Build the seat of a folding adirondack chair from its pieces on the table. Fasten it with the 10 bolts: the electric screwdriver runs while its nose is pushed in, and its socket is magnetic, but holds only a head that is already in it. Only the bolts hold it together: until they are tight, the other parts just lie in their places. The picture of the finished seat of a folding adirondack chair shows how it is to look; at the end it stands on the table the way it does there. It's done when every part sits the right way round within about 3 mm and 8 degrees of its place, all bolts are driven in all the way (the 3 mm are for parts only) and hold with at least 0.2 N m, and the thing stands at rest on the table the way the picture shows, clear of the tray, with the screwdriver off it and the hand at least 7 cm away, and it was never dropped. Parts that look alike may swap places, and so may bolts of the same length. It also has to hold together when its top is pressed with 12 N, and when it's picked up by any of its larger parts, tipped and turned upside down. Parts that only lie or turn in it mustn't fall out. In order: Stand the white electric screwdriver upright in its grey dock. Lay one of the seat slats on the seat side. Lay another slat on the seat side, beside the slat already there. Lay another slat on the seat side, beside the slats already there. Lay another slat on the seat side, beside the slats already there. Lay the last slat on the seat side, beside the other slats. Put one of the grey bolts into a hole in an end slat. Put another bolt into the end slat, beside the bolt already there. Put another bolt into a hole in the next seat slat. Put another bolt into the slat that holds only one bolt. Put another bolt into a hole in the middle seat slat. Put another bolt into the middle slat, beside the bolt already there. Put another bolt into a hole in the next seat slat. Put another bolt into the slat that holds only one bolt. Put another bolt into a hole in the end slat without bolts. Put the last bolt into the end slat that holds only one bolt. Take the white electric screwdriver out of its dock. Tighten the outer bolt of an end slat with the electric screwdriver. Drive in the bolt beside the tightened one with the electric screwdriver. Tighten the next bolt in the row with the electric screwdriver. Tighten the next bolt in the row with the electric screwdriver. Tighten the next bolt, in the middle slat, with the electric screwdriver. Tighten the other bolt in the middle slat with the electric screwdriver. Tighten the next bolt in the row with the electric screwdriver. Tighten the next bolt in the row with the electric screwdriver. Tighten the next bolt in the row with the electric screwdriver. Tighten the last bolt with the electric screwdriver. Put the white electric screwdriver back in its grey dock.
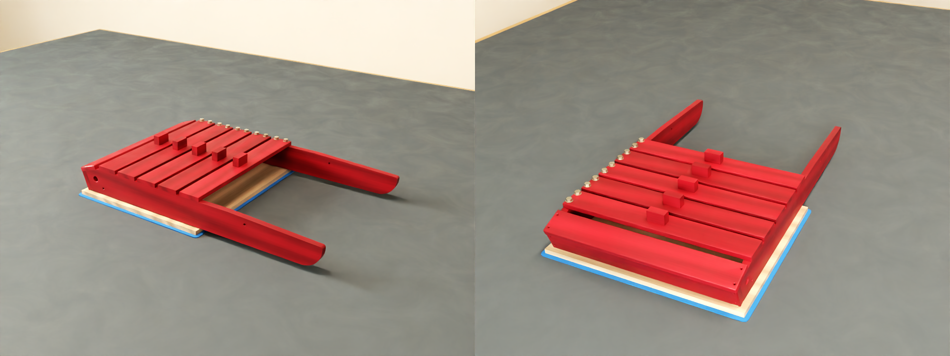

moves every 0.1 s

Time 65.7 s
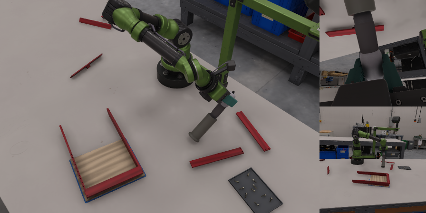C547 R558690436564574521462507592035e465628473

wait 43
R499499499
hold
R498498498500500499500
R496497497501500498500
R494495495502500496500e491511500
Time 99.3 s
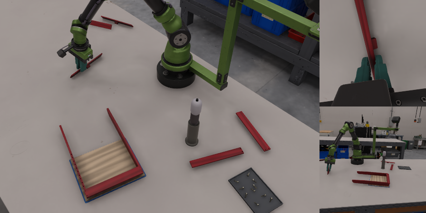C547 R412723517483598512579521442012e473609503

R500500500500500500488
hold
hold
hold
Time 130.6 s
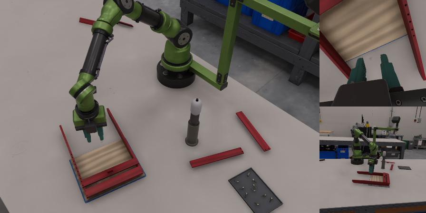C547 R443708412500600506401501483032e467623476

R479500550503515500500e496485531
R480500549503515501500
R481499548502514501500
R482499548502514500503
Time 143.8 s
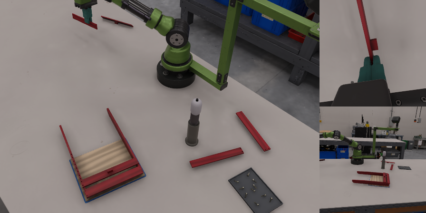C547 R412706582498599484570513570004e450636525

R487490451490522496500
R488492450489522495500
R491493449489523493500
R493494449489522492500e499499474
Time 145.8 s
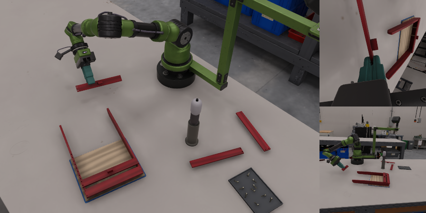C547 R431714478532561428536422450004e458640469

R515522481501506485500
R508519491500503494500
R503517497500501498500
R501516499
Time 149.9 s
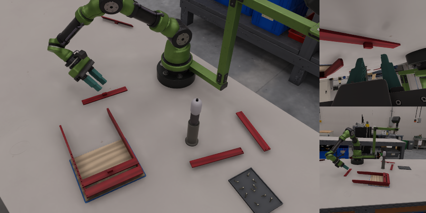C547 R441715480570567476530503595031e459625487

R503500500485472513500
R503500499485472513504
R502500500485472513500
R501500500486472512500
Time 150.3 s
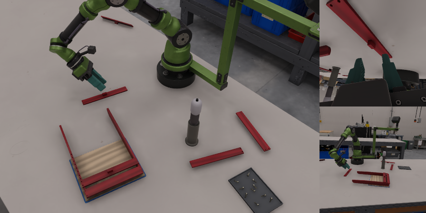C547 R442715480563577488486527595035e464620489

R501500499486471512500
R501500498486471512503
R502500499487471512500e516486501
R501500500488471513500
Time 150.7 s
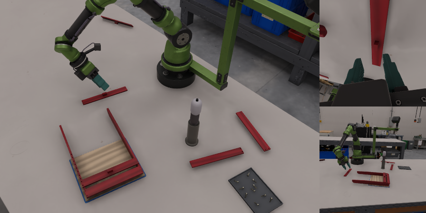C547 R443715480551586497442537572038e470614490

R500500500489470513500
R500499499489470512500
R500499498490469512500
R500500499491469513500
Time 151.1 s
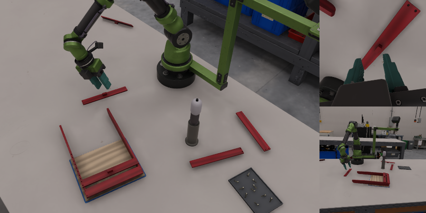C547 R443715479533594502410531532038e477608492

R500499498492470513500
R499498498492470512500
R499498498493469512500
R499498498494470513500
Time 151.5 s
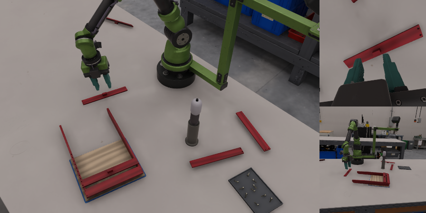C547 R443715478514599502402514485038e485603496

R500499498496475511500
R501500499497481508500
R501500499498486506500
R500500499499490505500
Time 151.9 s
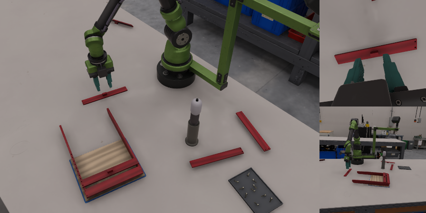C547 R443714478501600500409501458038e491600499

hold
hold
R500500500500500500500
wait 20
R500501500500500500495
R498508501
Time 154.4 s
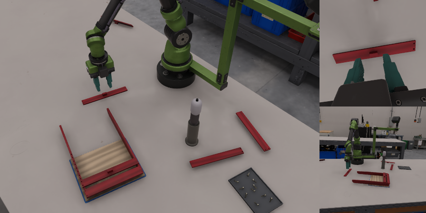C547 R443715478499600500410500456038e492600499

R497516502500501500494
R497518501500501500504
R498517500
R499515500
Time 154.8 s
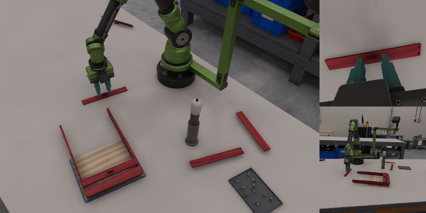C547 R441723478500600500410500457032e486603497

R500513501
R501508501
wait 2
R500500500500500500468
hold
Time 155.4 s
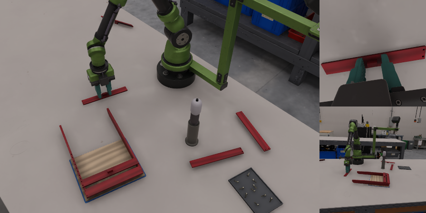C547 R442725478500600500410500457032e483604496

hold
hold
hold
hold
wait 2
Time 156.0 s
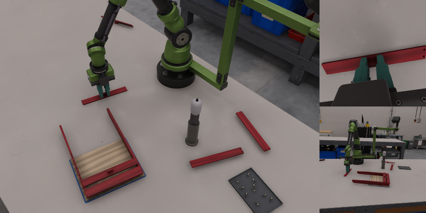C547 R442725478500600500410500457017e483604496

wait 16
R500494499
R500483498
R501475490
R503473475
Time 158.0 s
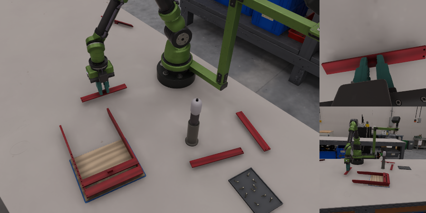C547 R442719477499600500410499457017e488602497

R506471464
R508469459
R509474455
R509486450
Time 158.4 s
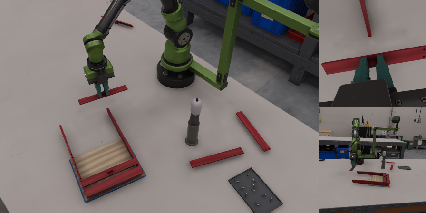C547 R445707459499600500410500457017e494600495

R508493449500499500500
R507493449
R506492449499499500500
R506493449
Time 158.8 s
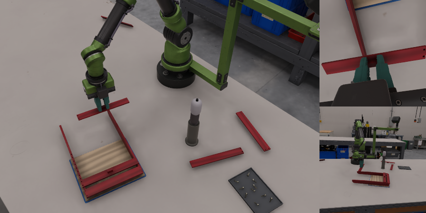C547 R448703437500600501410500456017e491603486

R506495448
R506496447
R507499446
R509502446
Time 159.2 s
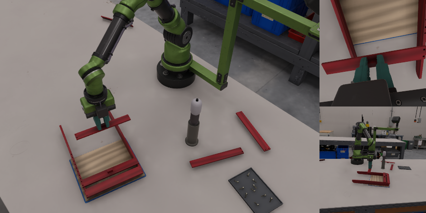C547 R451702414500600500410500456017e487610474

R509506449
R508510452499499500500
R506514459
R503516470
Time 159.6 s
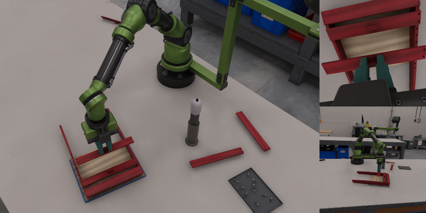C547 R455706394500600500411500455017e485622460

R501517483
R501519493
R500515498
R500508500
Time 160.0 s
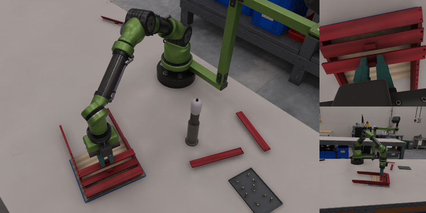C547 R455713389500600500411500455017e484627455

hold
hold
hold
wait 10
R500502500
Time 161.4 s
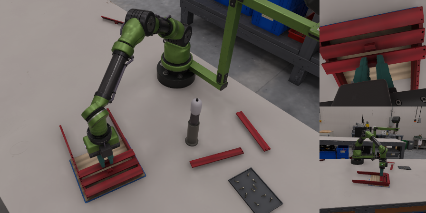C547 R455714389500600500411500455017e484627455

R500504500
R500505500
R500504500
R500503500
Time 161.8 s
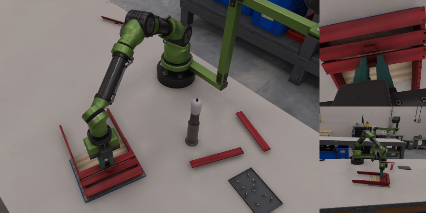C547 R455715389500600500411500455017e484628455

R500502500
hold
R501501500
R500502500
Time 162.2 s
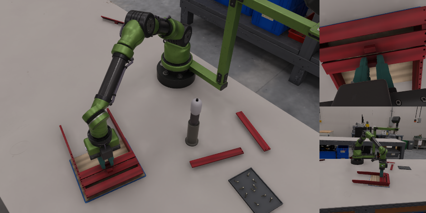C547 R455716389500600500411500455017e484628455

hold
hold
hold
hold
hold
hold
hold
hold
hold
hold
hold
hold
hold
hold
hold
hold
hold
hold
hold
hold
hold
hold
hold
hold
hold
R500501500
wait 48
R500501500500500500515
R500501500500500500513
hold
hold
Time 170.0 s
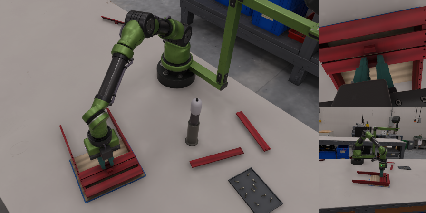C547 R455716389500600500411500455022e484628455

hold
hold
hold
R499493502
R497483506501502500500
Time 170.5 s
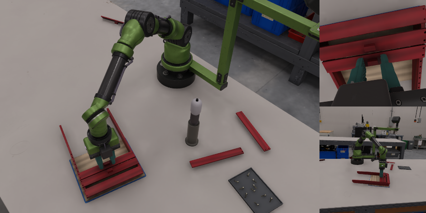C547 R455714390500600500411500455030e484628455

R487480519501506500500
R476484535501512501500
R471491543502516501500
R471496543502516500505
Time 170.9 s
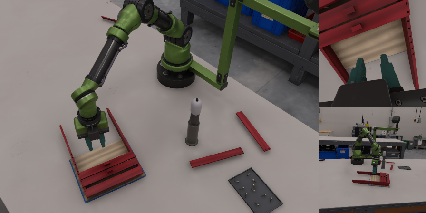C547 R445709404499600502404500472030e483621463

R473498544502516500500
R475497546502516501504
R477497548502516501500
R478498549502516501500
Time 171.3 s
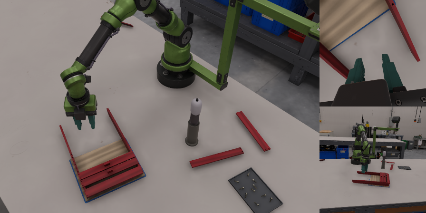C547 R434708425499600505400499496034e481615472

R480500550502516500500
R481501551502516500503e501491515
R484501551502516500500
R485501551502516501505
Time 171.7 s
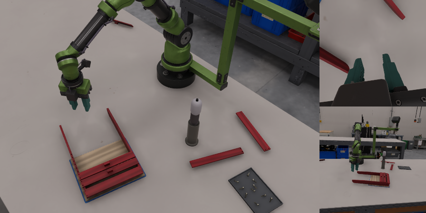C547 R427708447500600507402499520039e481611479

R485500552502516501500
R486498553502516501500
R488498554502516501500
R490500554502516501500
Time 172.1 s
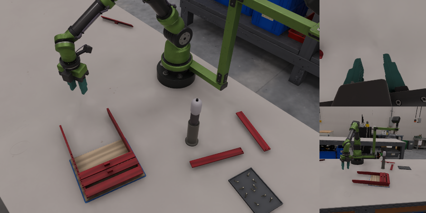C547 R421707470501600509410496543039e481607487

R493501553502516500500
R495499552501516500504
R496499551501516501500
R495501551502516501506
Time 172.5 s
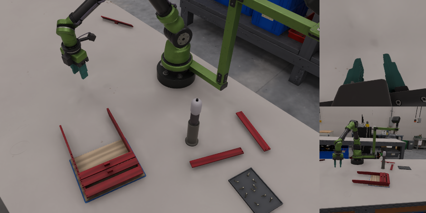C547 R419707492502599511423495564039e481606493

R496501552502517501500
R499499553502517501507
R500498553502516502500
R501500554502516502500
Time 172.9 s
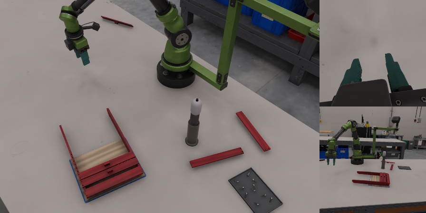C547 R418707515503599512441492580046e480605499

R503501555501517501500
R505501555501517501503
R507500554502517501500
R508499553502517501500
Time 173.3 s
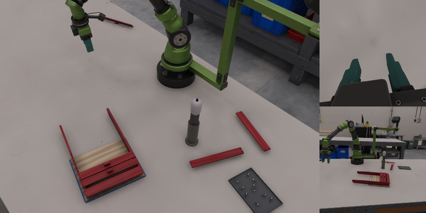C547 R421707539505599513464489593049e477606505

R510499553502517502500
R512499553502518502500
R514499552502518501500
R515500552502518501504
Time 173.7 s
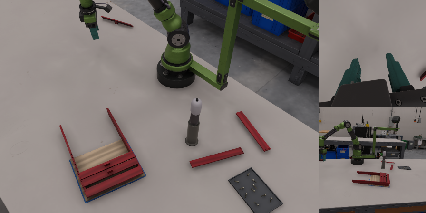C547 R426707562507599514490487599049e474608512

R516502550503518502500
R518502549503518502500
R519502548503518502500
R518502547503519502504
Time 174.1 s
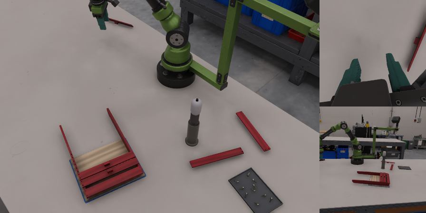C547 R434708583508598516518483597049e471611520

R521501547503519502504e490511518
R526500547503519502504e487514514
R525501540502517501500e485516510
R518503531502513501497e484517508
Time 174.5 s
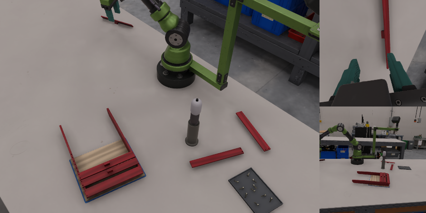C547 R444709601510598516543481588053e466617527

R513502523502509501500e486515505
R510500518502507501500e489512503
R506500511
R502500504501502500500
